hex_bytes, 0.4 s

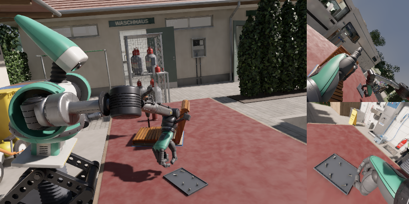R 29 444 759, 22 95 -23, -72 0 -69, 0, tips 18 36 106, 18 59 108, 7 44 74, -10 40 66, -21 39 60. L -61 258 1167, 12 -8 -99, -98 12 -13, 0, tips 67 -95 79, 22 -46 80, 5 -43 78, -11 -36 74, -28 -43 75. Base. Camera 481, -2 22 97, 100 9 0

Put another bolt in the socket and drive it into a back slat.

7E080D8597F28067EEFFF800800800800800800800800800800800800800800800800800800800800800FF68008008007FF80A7F0800800800800800800800800800800800800
